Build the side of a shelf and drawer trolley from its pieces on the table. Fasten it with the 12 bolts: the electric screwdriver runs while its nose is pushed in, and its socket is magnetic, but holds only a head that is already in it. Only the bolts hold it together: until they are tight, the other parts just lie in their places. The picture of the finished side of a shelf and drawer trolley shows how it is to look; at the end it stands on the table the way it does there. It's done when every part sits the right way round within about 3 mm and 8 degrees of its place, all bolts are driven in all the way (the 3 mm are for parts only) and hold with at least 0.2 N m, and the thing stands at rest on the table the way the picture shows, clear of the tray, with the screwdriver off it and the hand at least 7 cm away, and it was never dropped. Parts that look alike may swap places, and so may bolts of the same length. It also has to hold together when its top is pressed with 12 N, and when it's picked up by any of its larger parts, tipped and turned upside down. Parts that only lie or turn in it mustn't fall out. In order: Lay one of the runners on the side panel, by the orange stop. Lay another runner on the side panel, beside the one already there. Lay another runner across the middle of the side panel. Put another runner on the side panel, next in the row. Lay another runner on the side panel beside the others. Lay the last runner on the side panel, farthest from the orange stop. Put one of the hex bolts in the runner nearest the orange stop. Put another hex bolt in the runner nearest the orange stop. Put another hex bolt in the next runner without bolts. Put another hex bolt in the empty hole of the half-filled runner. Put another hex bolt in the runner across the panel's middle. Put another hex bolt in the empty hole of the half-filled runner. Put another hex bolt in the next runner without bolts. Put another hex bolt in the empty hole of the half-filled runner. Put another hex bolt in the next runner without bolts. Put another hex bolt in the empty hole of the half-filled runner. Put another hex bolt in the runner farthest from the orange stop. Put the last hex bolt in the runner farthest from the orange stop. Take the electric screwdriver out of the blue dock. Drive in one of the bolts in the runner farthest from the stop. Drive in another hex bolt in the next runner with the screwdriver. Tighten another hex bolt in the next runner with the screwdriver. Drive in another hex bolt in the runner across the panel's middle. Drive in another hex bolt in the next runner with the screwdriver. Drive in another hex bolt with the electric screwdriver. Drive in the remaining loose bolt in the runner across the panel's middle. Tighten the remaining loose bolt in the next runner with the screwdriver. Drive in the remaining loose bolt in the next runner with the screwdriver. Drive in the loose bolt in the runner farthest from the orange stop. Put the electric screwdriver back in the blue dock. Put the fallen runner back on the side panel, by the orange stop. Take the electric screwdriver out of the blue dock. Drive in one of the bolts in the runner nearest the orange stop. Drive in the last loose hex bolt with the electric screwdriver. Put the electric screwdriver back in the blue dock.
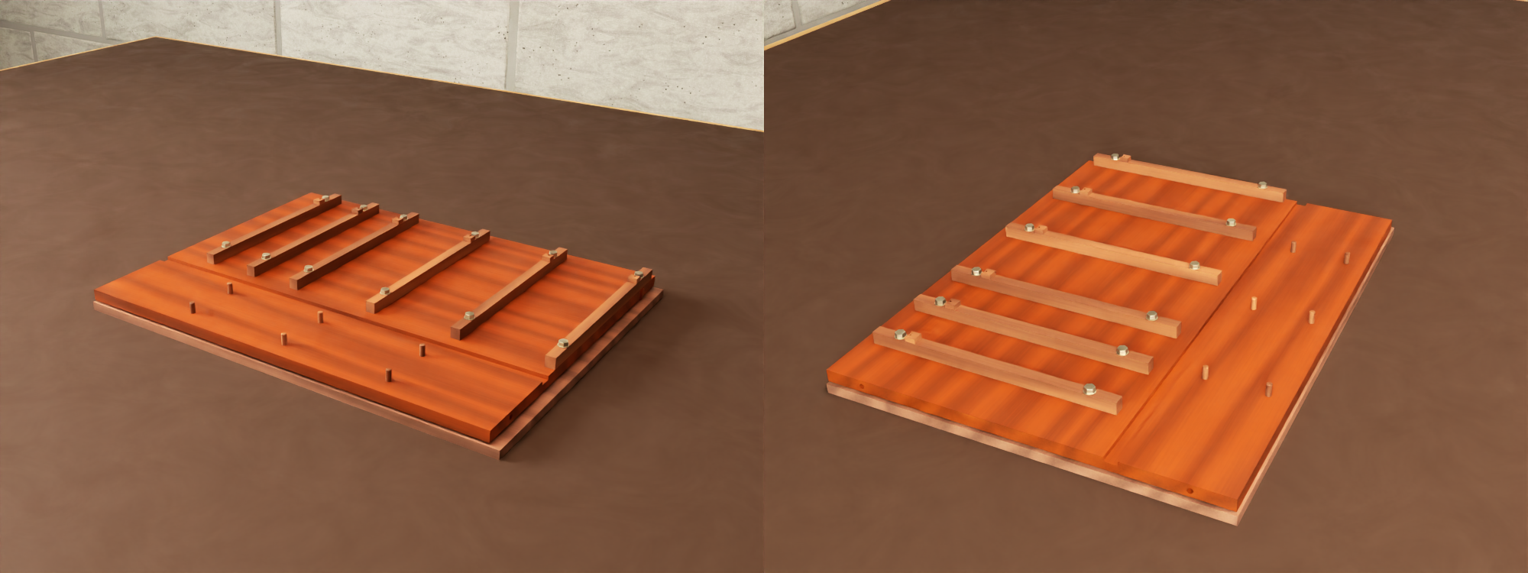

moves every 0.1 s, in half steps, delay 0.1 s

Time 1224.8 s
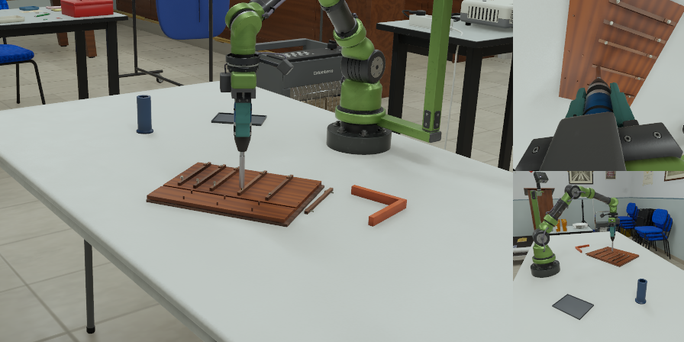C519 R494613627500600499494501600037e536537690

hold
hold
hold
hold
hold
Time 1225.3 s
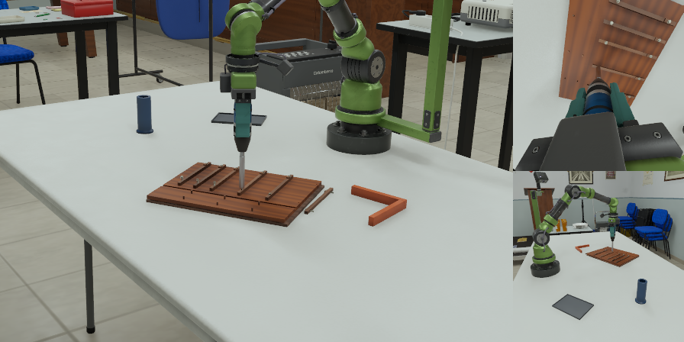C519 R494613627500600499494501600037e536537690

hold
hold
hold
hold
R499502502
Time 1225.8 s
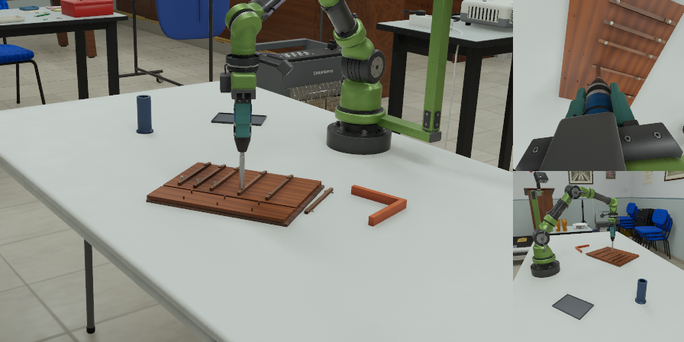C519 R494613627500600499494501600037e536537690

R499498502
hold
R500500500
hold
hold
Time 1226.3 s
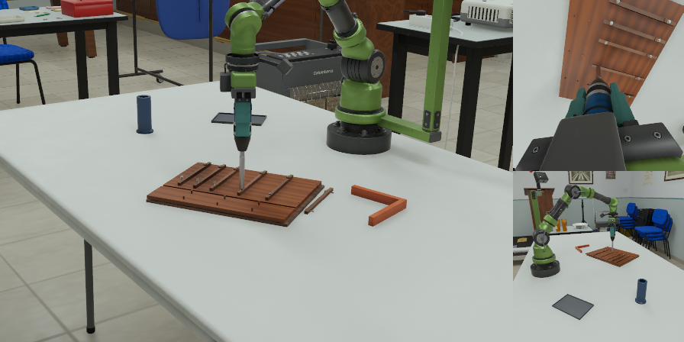C519 R494613627500600499494501600037e537537690

hold
hold
hold
hold
hold
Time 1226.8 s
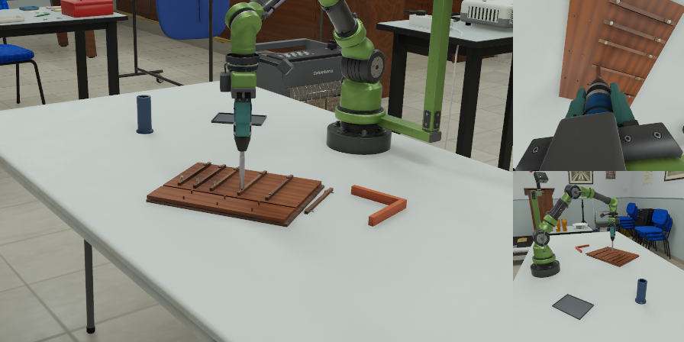C519 R494613627500600499494501600037e537537690

hold
hold
hold
hold
hold
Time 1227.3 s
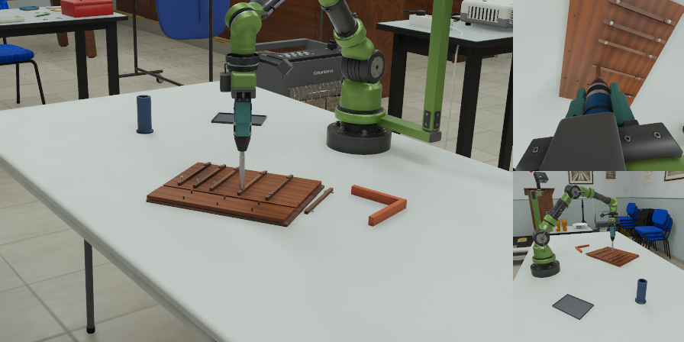C519 R494613627500600499494501600037e537537690

hold
hold
hold
R500502500
R500506500
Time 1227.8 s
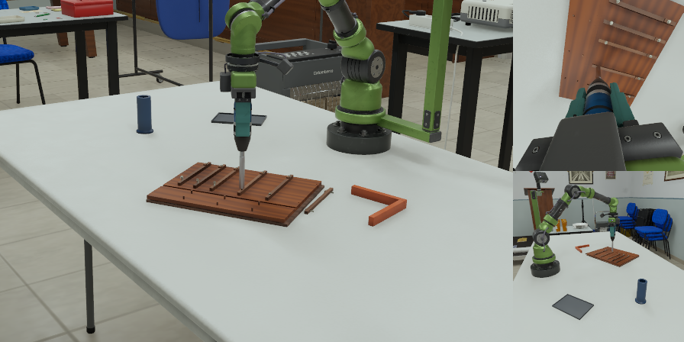C519 R494613627500600499494501600037e537537690

R500510500
R500510500
R498508499
R498508499
R500508500500500500500
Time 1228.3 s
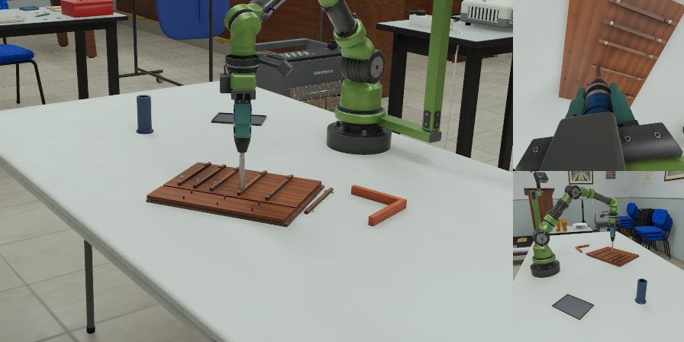C519 R494614627500600499494501600037e536537690

hold
R500506500
R498506499
hold
hold
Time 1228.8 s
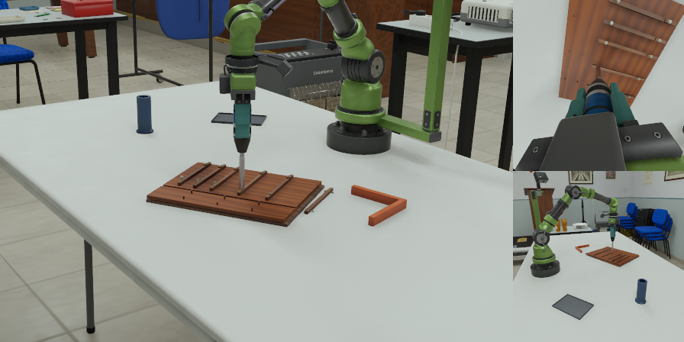C519 R494614626500600500494500600037e536538690

R499508502
hold
hold
hold
hold
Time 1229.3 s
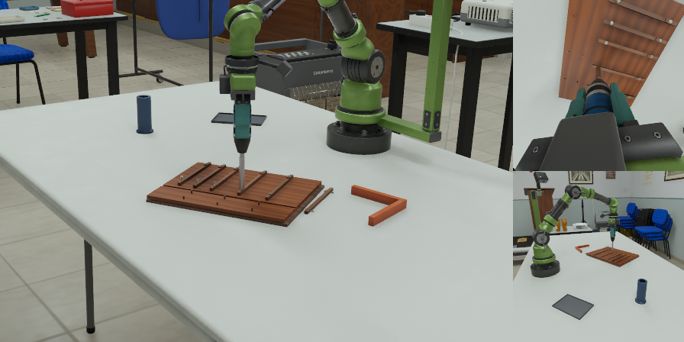C519 R494614627500600499494501600037e536538690

hold
R500508500
hold
R500508500
hold
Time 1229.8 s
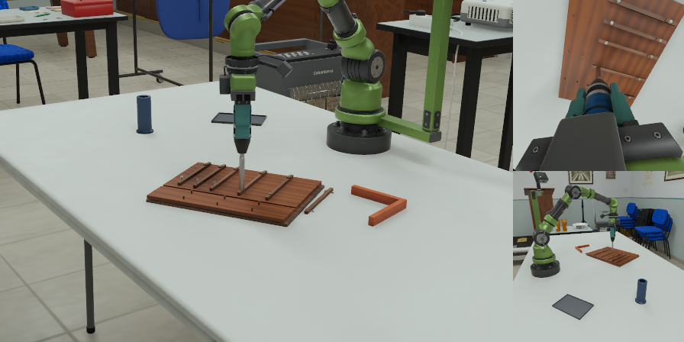C519 R494614627500600499494501600037e536538690

R499508502
hold
hold
hold
hold
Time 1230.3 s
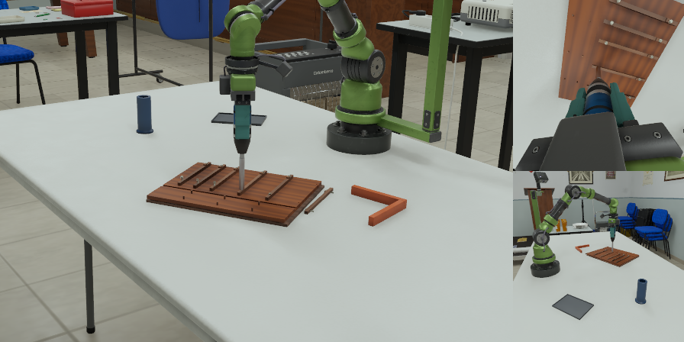C519 R494614627500600499494501600037e536538690

R500508500
hold
hold
hold
hold
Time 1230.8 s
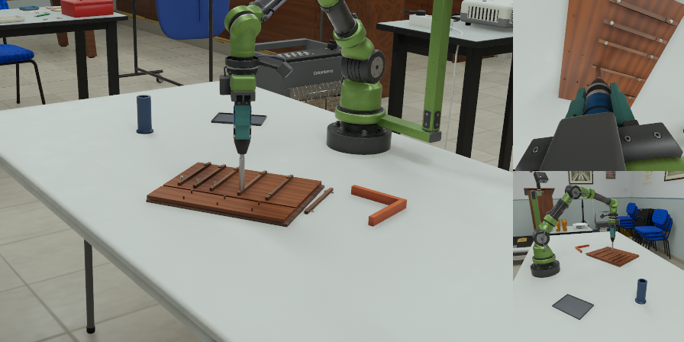C519 R494614627500600499494501600037e536538690

R500508500
hold
hold
R499506502
hold
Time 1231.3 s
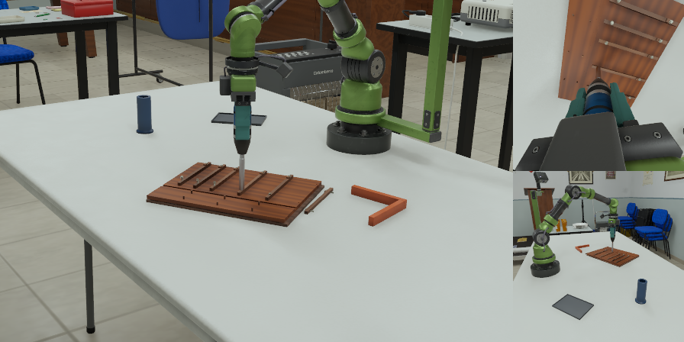C519 R494615627500600499493501600037e536538690

hold
hold
hold
hold
hold
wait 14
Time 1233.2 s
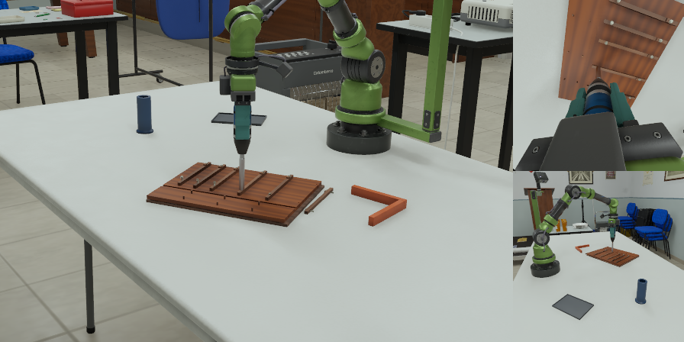C519 R494615627500600499494501600037e536538690

hold
R499506502500498500500
R500504500500492500500
R500502500502490501500
R502500501
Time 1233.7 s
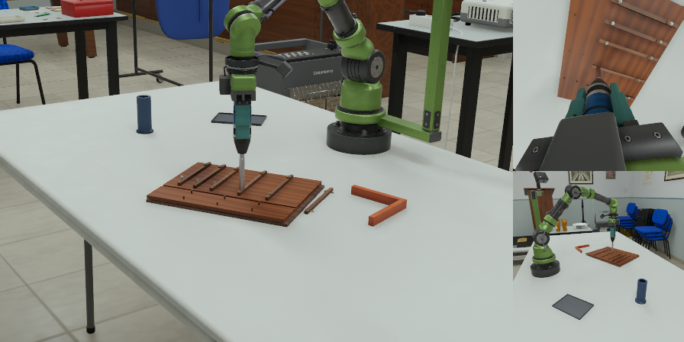C519 R494614627500600499489501599037e536538690

R502498501500498500500
R502498501
R502496501
hold
R500494500
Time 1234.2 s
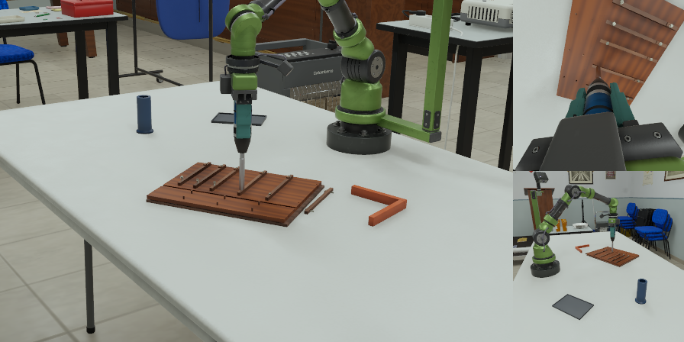C519 R494614627500600499488501599037e536537690

R500490500
hold
hold
hold
hold
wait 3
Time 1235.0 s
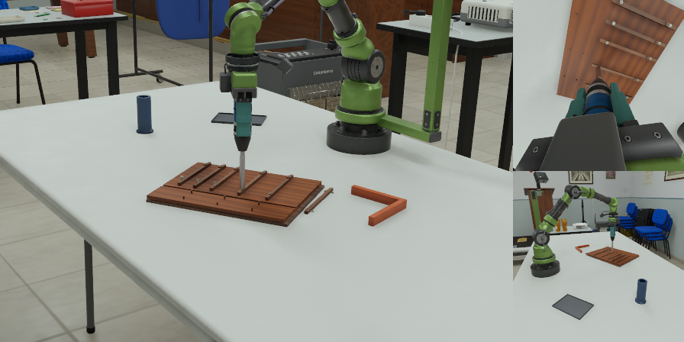C519 R494613627500600499488501599037e536537690

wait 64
R500496500
R500488500500504500500
R498480501500510500500
R478478506
R453480514500500500500
R438488520500496500500
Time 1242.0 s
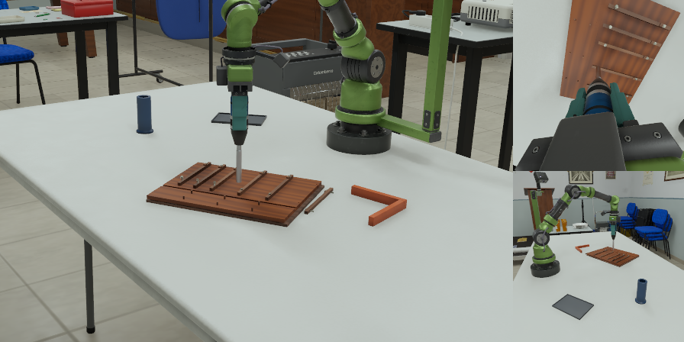C519 R491609628500600499493501600037e536537691

R438496522500494500500
R447500519
R461500514502496501500
R477498508
hold
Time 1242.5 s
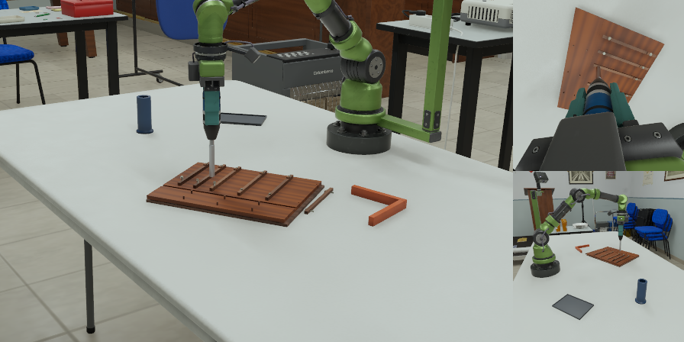C519 R477609632500600500488500599037e529542690

hold
hold
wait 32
R506502502
R510504501
R512506501
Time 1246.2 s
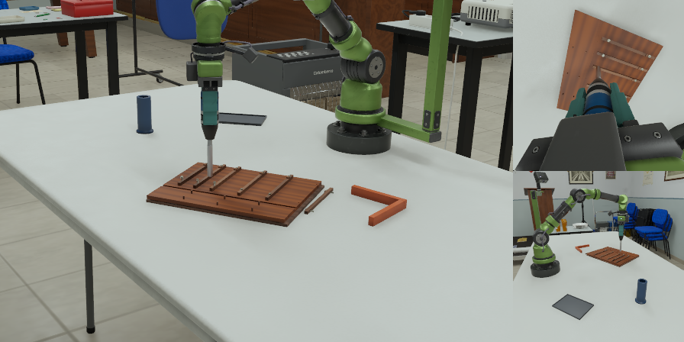C519 R478609633500600500488500599037e529542691

R512506501
R506506500
R502504501
R500504500
R500502500
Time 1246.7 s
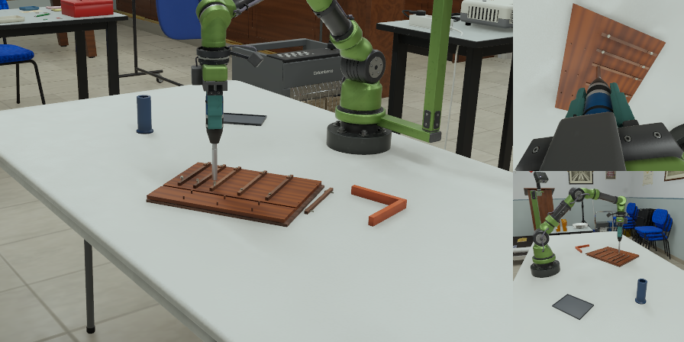C519 R480611633500600500488500599037e530541691

R500502500
R500502500
R500502500
hold
hold
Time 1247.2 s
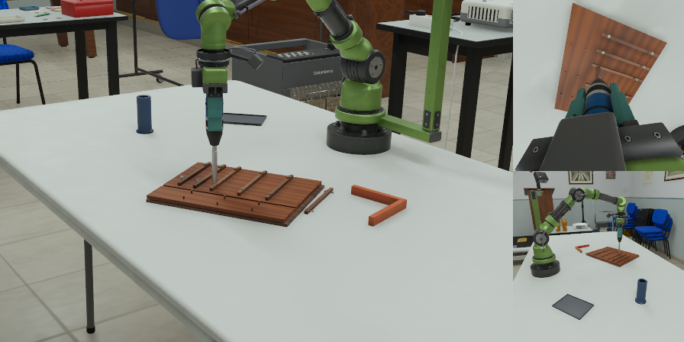C519 R479612633500600500488500599037e530541691

hold
R500500500
R498502499500504500500
R498502499500536500500
R498502501500580500500
R499502502500604500500
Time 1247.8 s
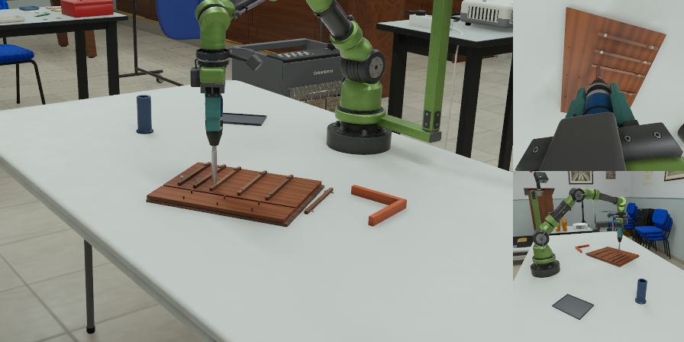C519 R479612633501600500518500598037e531541690

R499502502500604500500
R500502500500570500500
R500502500500528500500
hold
hold
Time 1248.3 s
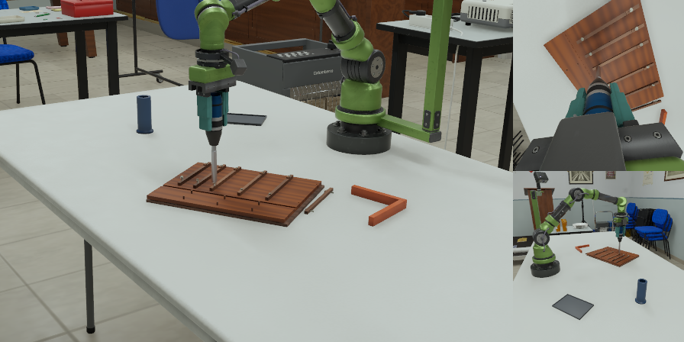C519 R479612633501600500565500576037e532541688

R500502500500500500500
hold
hold
hold
hold
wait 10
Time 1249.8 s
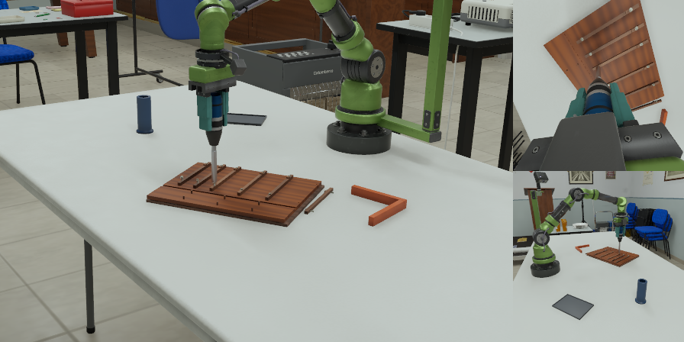C519 R479612633501600500565500576037e532541688

R499502502500498500500
R500502500500464500500e489502509
R498502499500420500500
R498502499500396500500
R498498499500394500500
R500498500500428500500
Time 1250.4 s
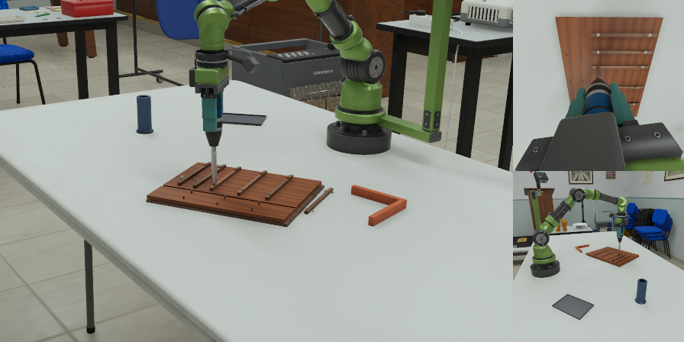C519 R479612633501600500511500599037e530542690

R500498500500472500500
hold
hold
hold
hold
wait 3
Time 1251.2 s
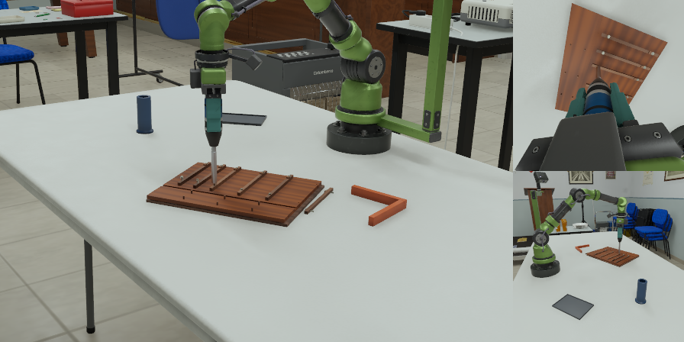C519 R479612633501600500489500599037e529542691

hold
hold
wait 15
R500500500
R500504500
R500508500502498501500
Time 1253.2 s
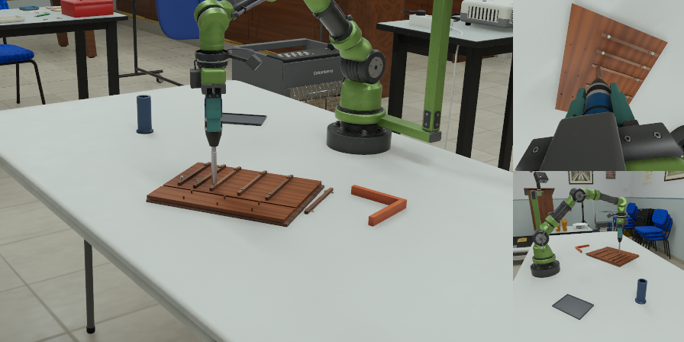C519 R479612633501600500489500599037e529542691

R500510500
R500510500
hold
hold
R500508500
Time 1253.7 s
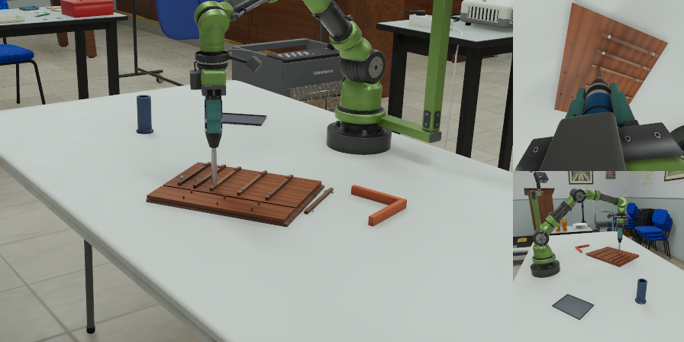C519 R479613632501600500489500599037e529542691

R500510500
hold
R500510500
R500508500
hold
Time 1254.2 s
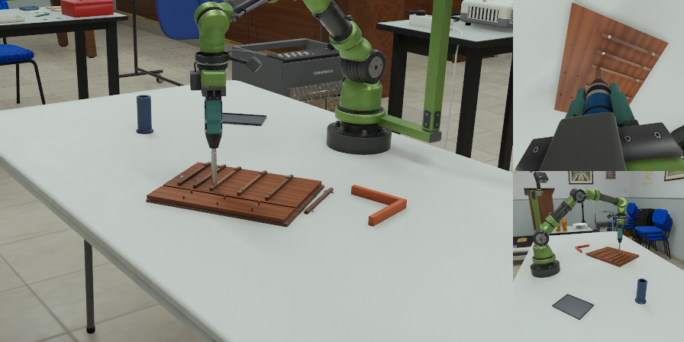C519 R479614632501600500489500599037e529542691

R499508502
hold
R499508502500500500500
hold
hold
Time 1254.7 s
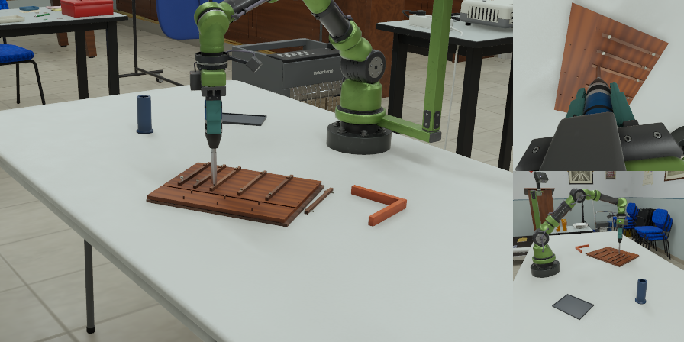C519 R479614633501600500489500599037e529542691

R502504501
R500498500
R499496502
hold
hold
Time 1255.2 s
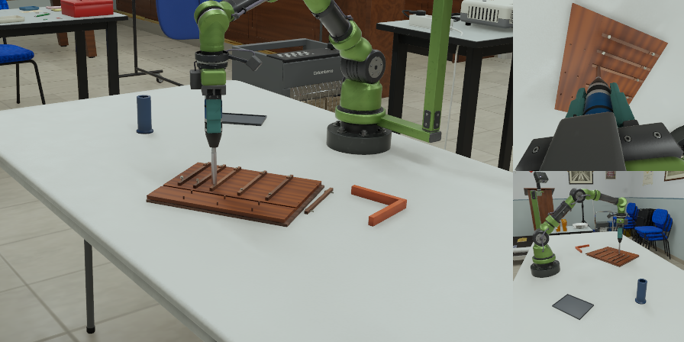C519 R479613633501600500489500599037e529542691

hold
hold
hold
hold
hold
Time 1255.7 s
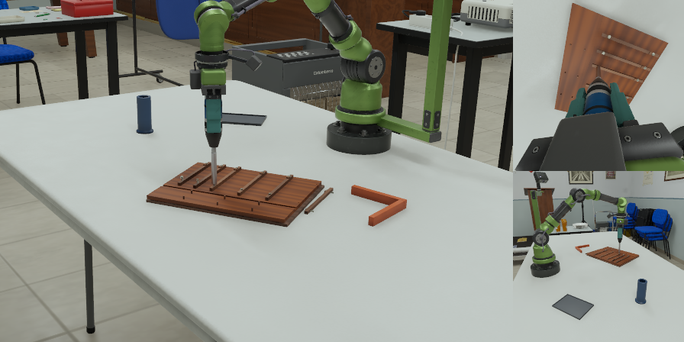C519 R479613633501600500489501599037e529542691

hold
hold
hold
hold
hold
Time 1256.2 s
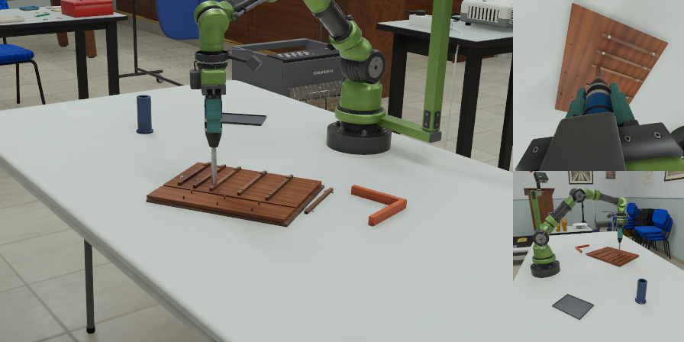C519 R479613633501600500489501599037e529542691

hold
hold
hold
hold
hold
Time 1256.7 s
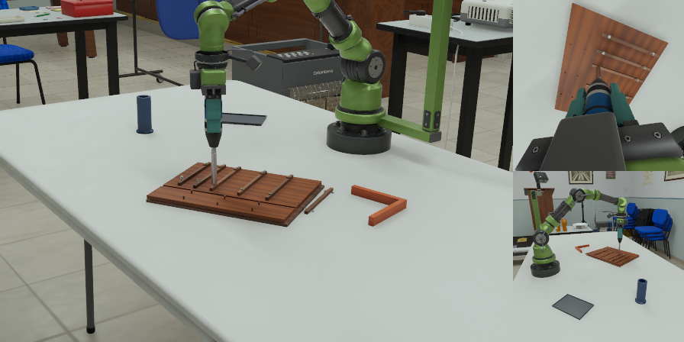C519 R479613633501600500489501599037e529542691

R500502500
R500508500
R500512500
R500512500
hold
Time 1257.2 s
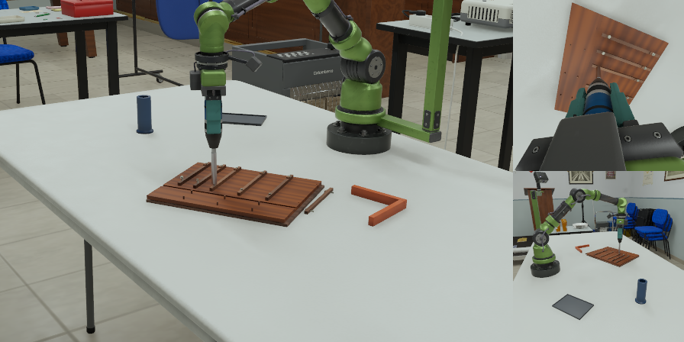C519 R479614633501600500489500599037e529542691

hold
hold
hold
hold
hold
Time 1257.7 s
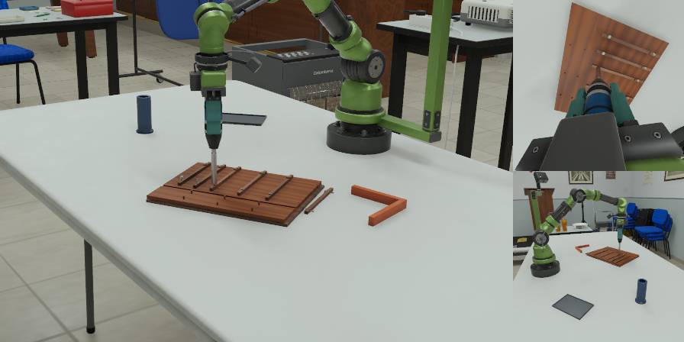C519 R479614633501600500489500599037e529542691

hold
hold
R500508500
hold
R499508502
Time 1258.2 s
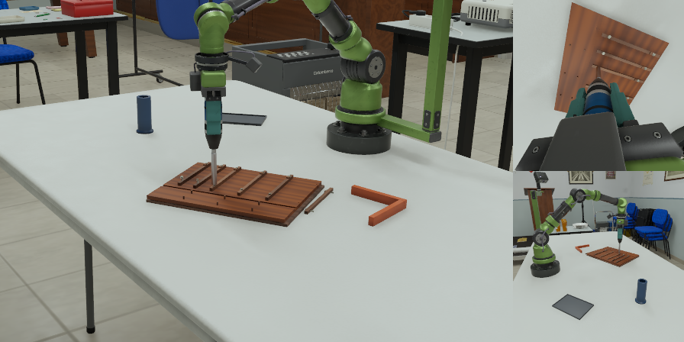C519 R479614633501600500489500599037e529542691

R501508502
hold
hold
R502508501
hold
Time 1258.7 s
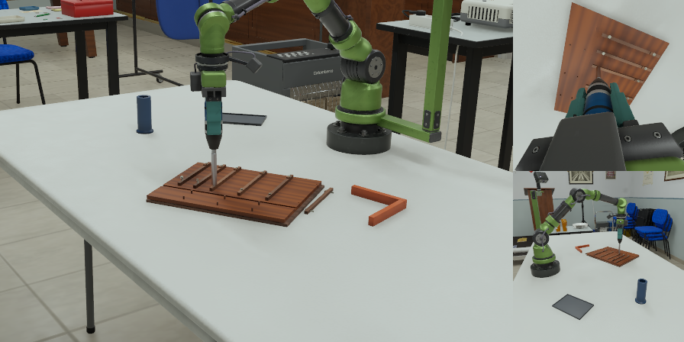C519 R479614633501600500489501599037e529542691

hold
R500510500
hold
hold
R499508502
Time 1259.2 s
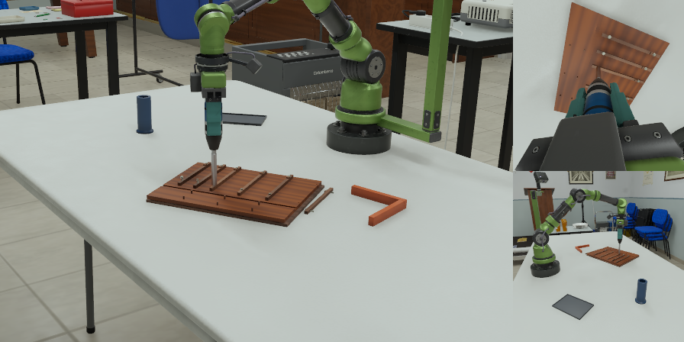C519 R479614633501600500489500599037e529542691

hold
hold
R502508501
R502508501
hold
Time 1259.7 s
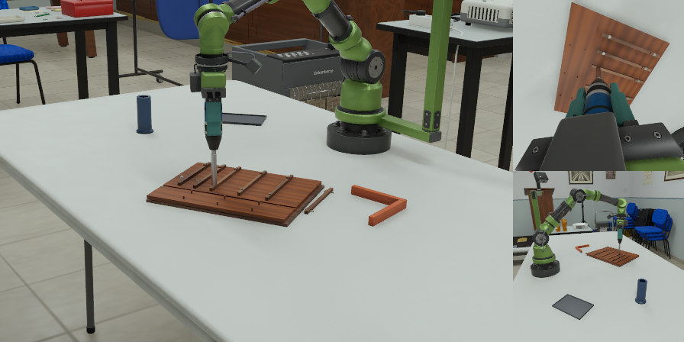C519 R479614633501600500489500599037e529542691

hold
R500508500
hold
hold
hold
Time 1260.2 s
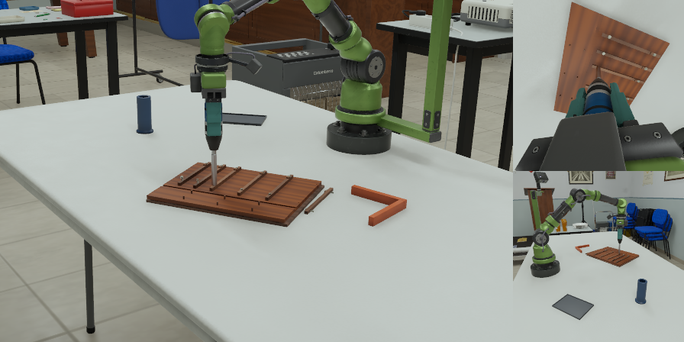C519 R479615633501600500488500599037e529542691

hold
hold
hold
hold
hold
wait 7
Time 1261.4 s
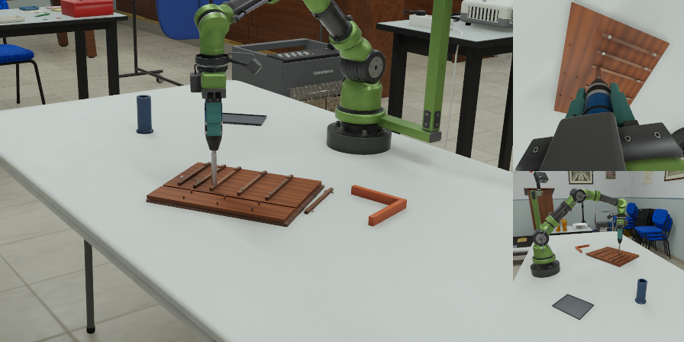C519 R479615633501600500488500599037e529542691

hold
hold
hold
hold
hold
hold
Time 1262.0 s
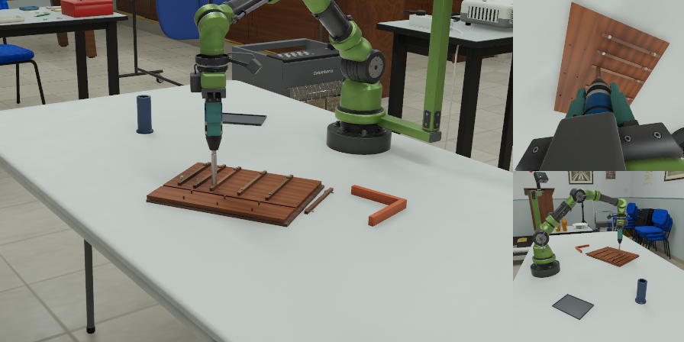C519 R479615633501600500489500599037e529542691

hold
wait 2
R502504501500494500500
R502502501500490500500
R502500501500492500500
R500498500
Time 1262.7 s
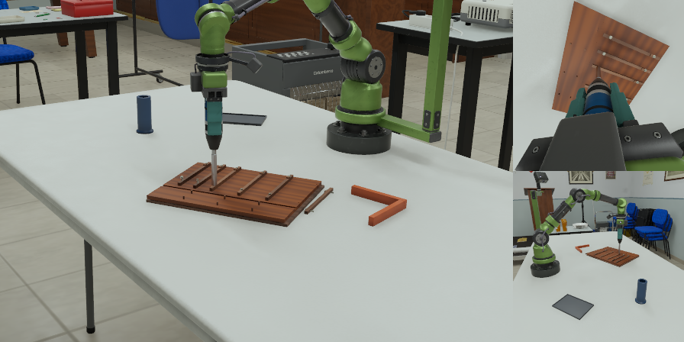C519 R479614633501600500484500599037e529542691

R500498500
R500498500
R500496500
R498494499
R498492499
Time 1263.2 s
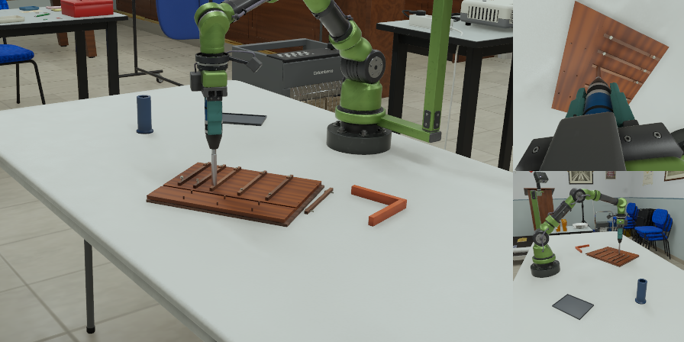C519 R479614633501600500484500599037e529542691

hold
R500492500
hold
hold
hold
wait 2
